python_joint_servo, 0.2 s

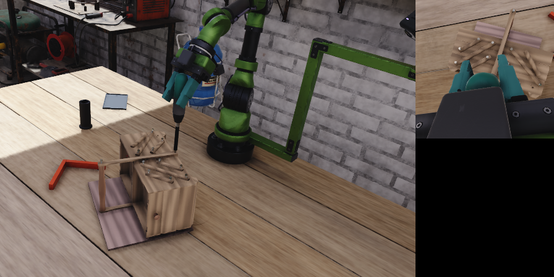R joints -17 -18 -5 117 -26 51 4, 371 47 325, 62 1 -79, 1 -100 0, 37. Camera 1016 626 708, -71 -51 -49, -63 77 12
arm.servo_j([-0.297, -0.313, -0.081, 2.044, -0.449, 0.893, 0.071])
arm.gripper.move(0.037)

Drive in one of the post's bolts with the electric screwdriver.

arm.servo_j([-0.297, -0.311, -0.075, 2.042, -0.451, 0.893, 0.077])
arm.gripper.move(0.027)
